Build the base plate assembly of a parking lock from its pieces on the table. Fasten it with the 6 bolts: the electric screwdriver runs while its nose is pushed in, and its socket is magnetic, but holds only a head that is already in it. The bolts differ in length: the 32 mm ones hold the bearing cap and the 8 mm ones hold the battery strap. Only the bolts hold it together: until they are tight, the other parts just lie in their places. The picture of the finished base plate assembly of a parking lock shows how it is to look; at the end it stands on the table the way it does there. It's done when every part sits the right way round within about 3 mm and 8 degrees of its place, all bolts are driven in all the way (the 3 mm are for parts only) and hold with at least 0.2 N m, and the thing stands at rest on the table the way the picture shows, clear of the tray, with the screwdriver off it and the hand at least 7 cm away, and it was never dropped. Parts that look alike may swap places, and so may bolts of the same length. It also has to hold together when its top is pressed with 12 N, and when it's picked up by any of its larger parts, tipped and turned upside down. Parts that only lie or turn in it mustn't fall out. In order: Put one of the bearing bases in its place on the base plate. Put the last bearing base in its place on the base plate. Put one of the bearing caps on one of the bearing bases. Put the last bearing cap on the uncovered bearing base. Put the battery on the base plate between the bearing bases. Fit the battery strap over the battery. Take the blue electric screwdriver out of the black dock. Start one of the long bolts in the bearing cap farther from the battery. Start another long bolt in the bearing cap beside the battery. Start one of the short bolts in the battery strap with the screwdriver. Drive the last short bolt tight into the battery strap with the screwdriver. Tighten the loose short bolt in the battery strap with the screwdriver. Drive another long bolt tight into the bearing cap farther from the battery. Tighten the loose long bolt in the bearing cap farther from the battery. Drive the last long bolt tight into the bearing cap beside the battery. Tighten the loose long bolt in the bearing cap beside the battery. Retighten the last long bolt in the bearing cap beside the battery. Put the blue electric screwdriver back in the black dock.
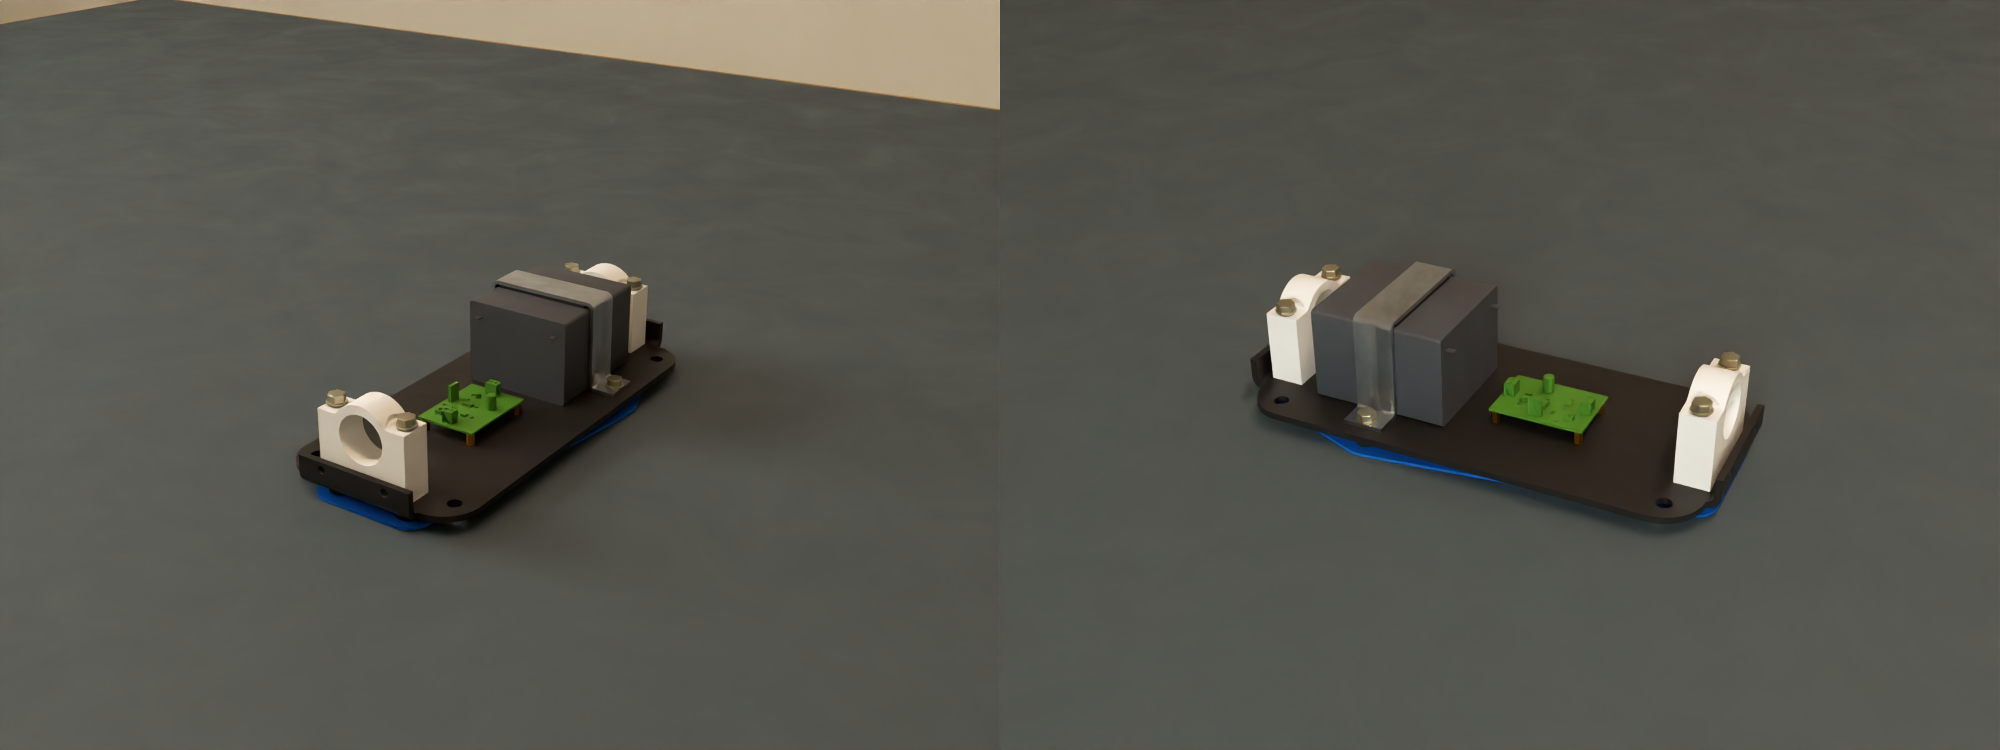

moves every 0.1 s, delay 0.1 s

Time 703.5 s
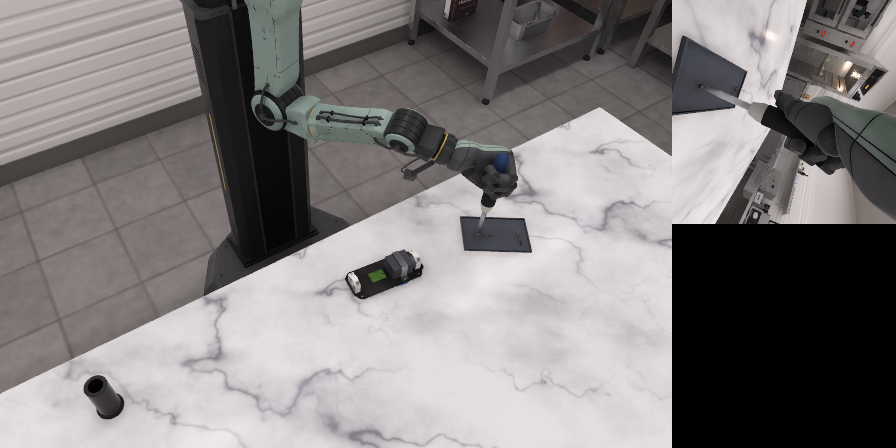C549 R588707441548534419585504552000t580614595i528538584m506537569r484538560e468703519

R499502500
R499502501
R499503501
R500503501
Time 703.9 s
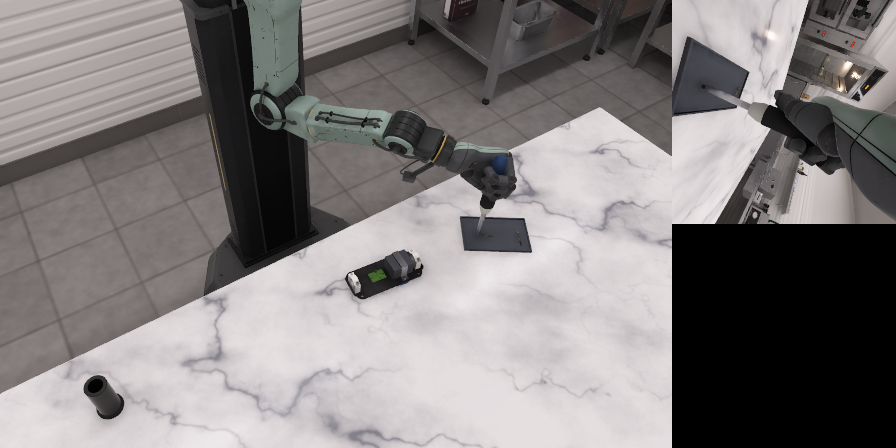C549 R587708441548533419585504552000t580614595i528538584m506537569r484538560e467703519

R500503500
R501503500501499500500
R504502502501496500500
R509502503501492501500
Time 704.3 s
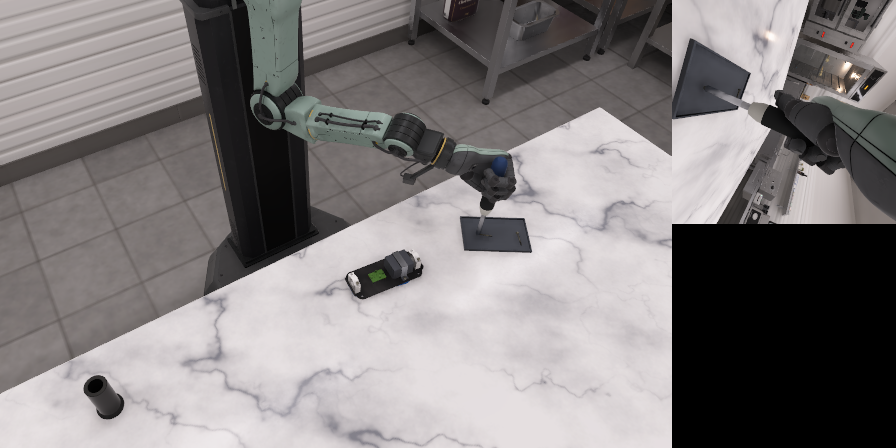C549 R588709442549533420584503553000t580614595i528538584m506537569r484538560e467703519

R514502504500488500500
R518502505500485500500
R518502507500484500500
R518501508500483500500
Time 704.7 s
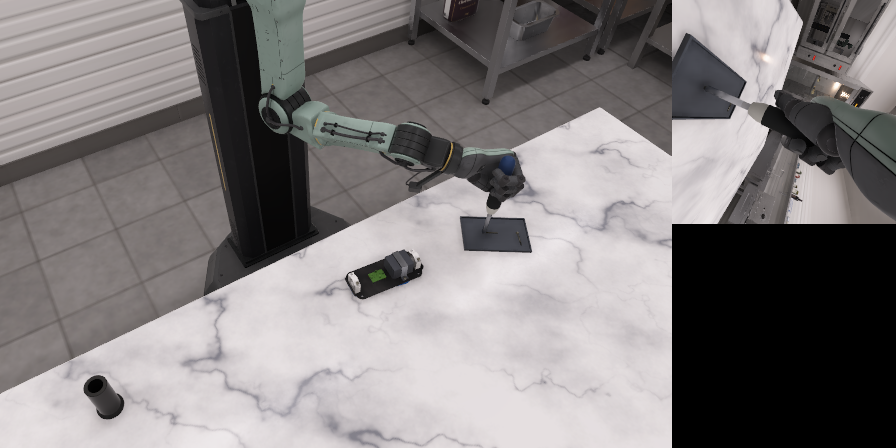C549 R595709444563534431573504568000t580614595i528538584m506537569r484538560e472703516

R517501508500483499500
R517501508500484499500
R517501508500484500500
R516500508500483500500
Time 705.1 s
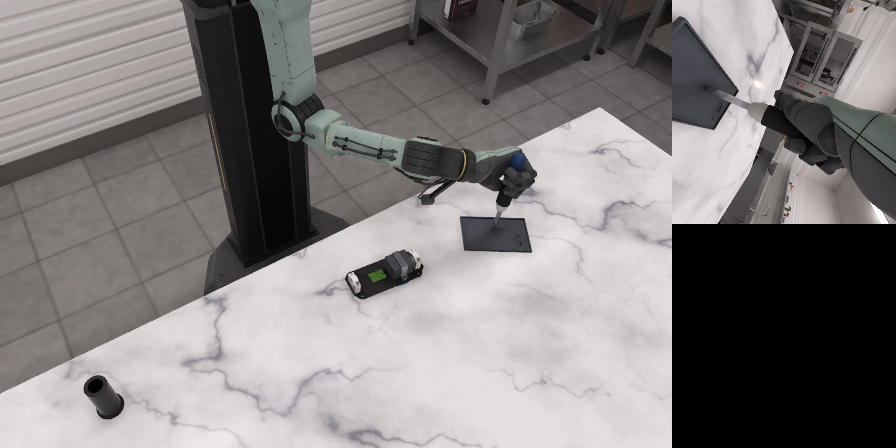C549 R603709449578534448554504584000t580614595i528538583m506537569r484538560e480703509

R516500509501483499500
R516500509501484499500
R515500508500484500500
R514500508500484500500
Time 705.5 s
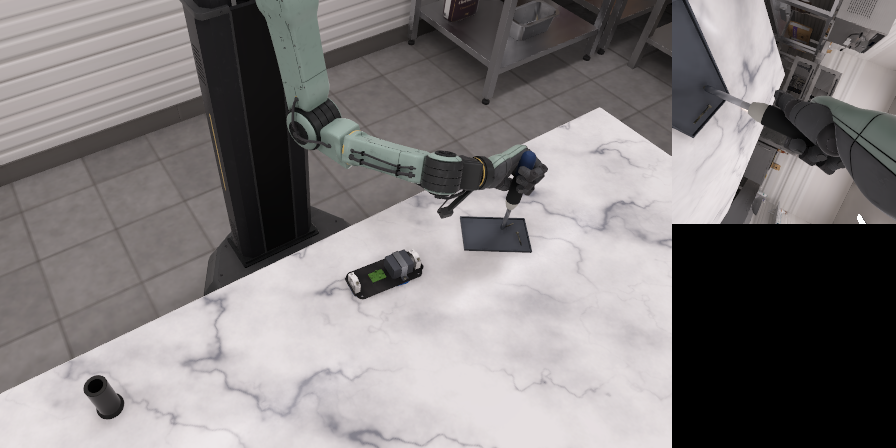C549 R610709454589534469532503595000t580614595i528538583m506537569r484538560e489701501

R513500507500485500500
R512500506500486500500
R509500506500489500500
R506500504500493499500
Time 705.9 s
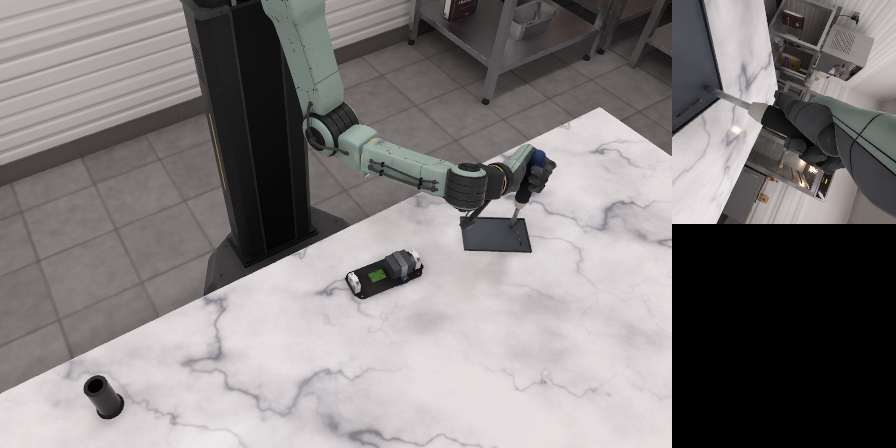C549 R616709457593534489511504599000t580614595i528538584m506537569r484538560e498698492

R503500503500495500500
hold
R501500500
hold
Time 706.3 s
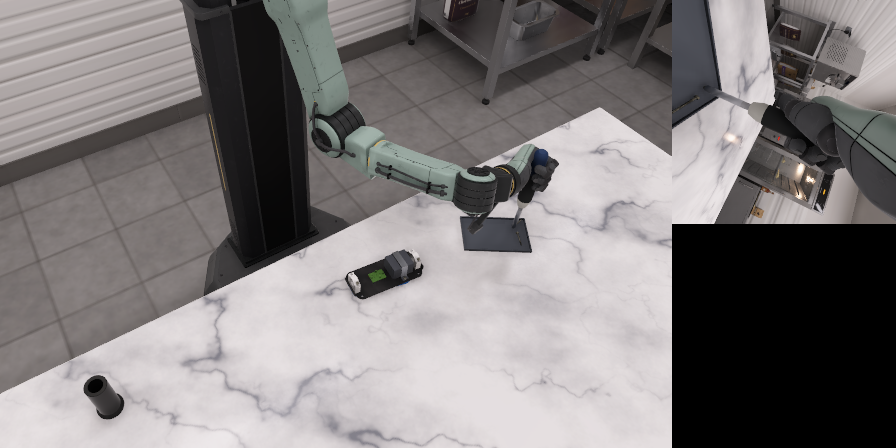C549 R617709459594534495504504600000t580614595i528538583m506537569r484538560e502697489

R501498500
R501496500
R501493500
R500492500
R500494500
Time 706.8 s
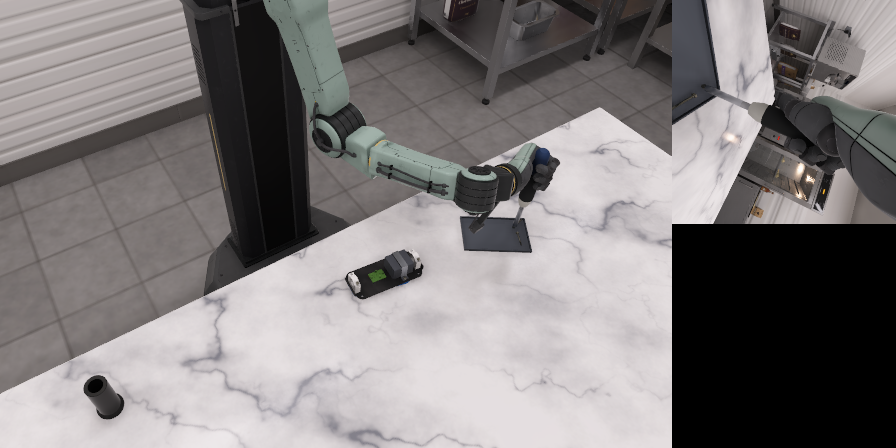C549 R618708459594534495505504600000t580614595i528538584m506537569r484538560e502697489

hold
R500499500500499500500
hold
hold
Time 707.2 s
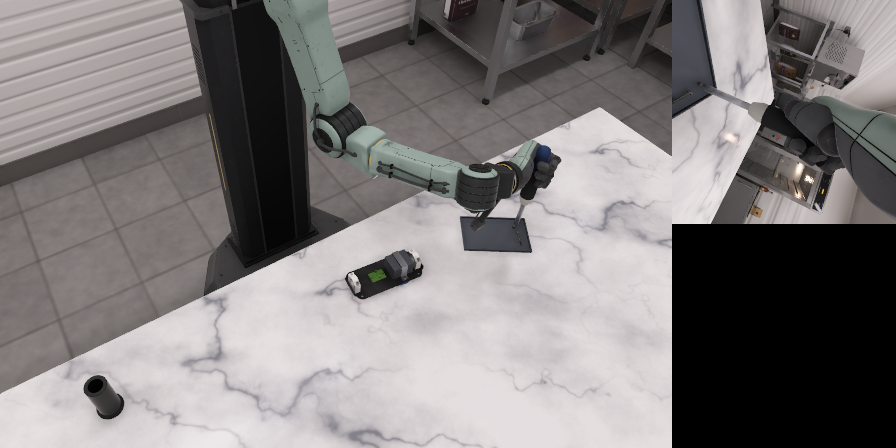C549 R618707459594533495504503600000t580614595i528538584m506537569r484538560e502696489

hold
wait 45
R499500500
R498502500
R497503500
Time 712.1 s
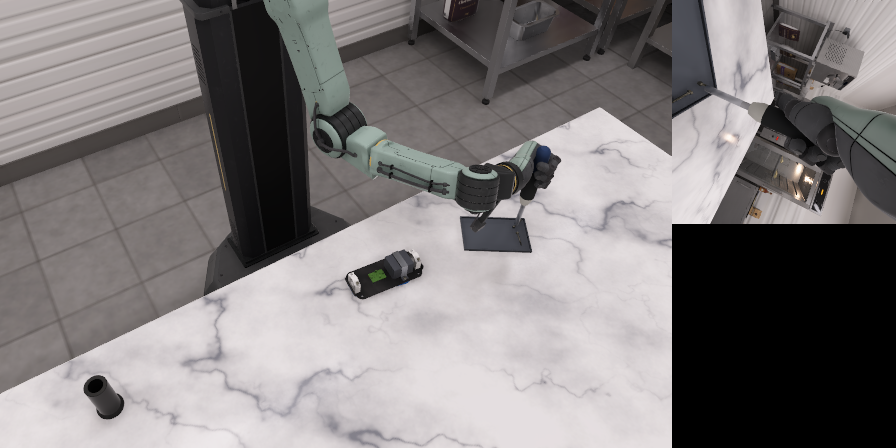C549 R618707459594533495504504600000t580614595i528538584m506537569r484538560e502696489

R498502500500500501500
R499502500
R499502500
R499502500
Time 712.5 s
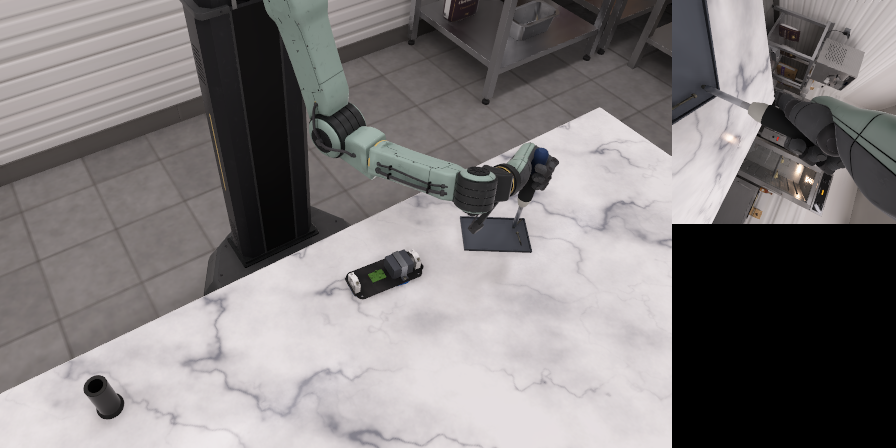C549 R617708459594533495504504600000t580614595i528538584m506537569r484538560e502697489

R499502500
R499501499
R497501497500501501500
R496501495500502501500
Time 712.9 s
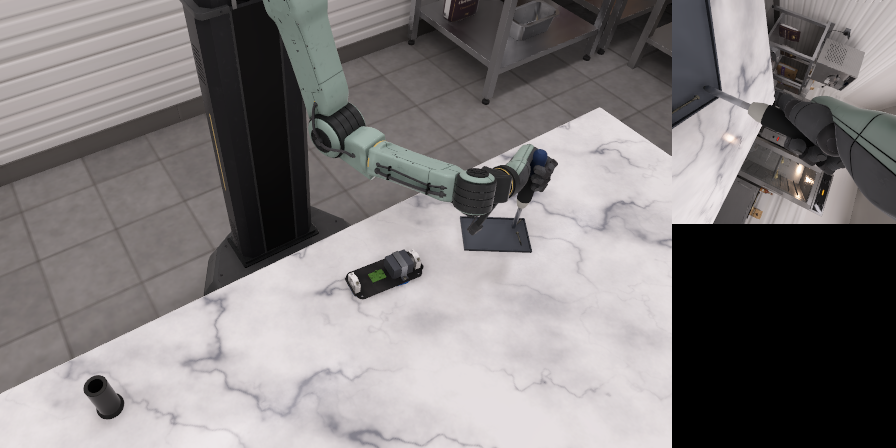C549 R616709458594533495504503600000t580614595i528538584m506537569r484538560e501697489

R496501494500503501500
R498501496500503500500
R501500500500503500500
R504500502500503500500
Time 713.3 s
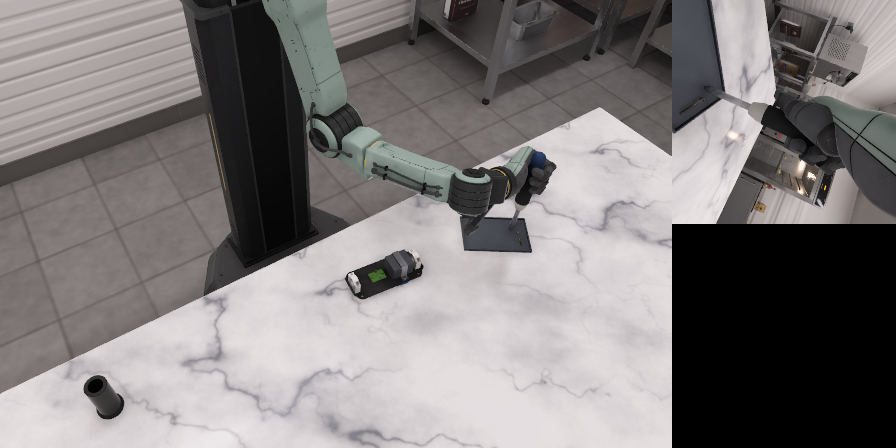C549 R615709456594534492508503600000t580614595i528538584m506537569r484538560e500697490

R505500503
R504500503499501500500
R502500502
R501500501500501499500
